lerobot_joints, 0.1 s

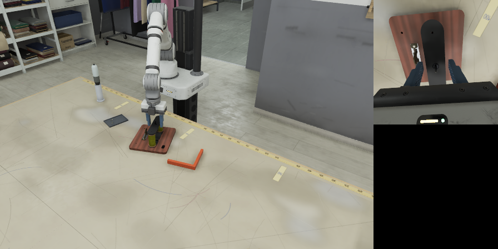R joints -34 40 93 1 49 9, 538 326 98, -2 0 -100, -41 91 1, 52. Torso joints 455. Base. Camera 1359 1109 844, -67 -49 -55, -59 81 0
{"j1.pos": -33.9, "j2.pos": 40.2, "j3.pos": 92.7, "j4.pos": 0.8, "j5.pos": 48.6, "j6.pos": 9.0, "grip.pos": 47, "t1.pos": 455.0, "forward.pos": 0.0, "left.pos": 0.0, "turn_left.pos": 0.0}

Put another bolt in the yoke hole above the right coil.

{"j1.pos": -34.0, "j2.pos": 40.0, "j3.pos": 92.7, "j4.pos": 0.8, "j5.pos": 48.8, "j6.pos": 9.0, "grip.pos": 47, "t1.pos": 455.0, "forward.pos": 0.0, "left.pos": 0.0, "turn_left.pos": 0.0}
